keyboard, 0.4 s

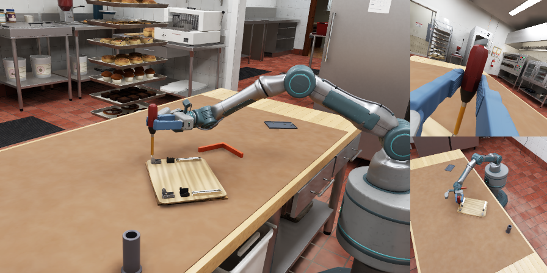R -165 434 1238, -82 -8 -57, -57 0 82, 30. Base. Camera 609, 2 36 93, 100 -7 0

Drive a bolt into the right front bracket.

> d2 f9 w2 x30
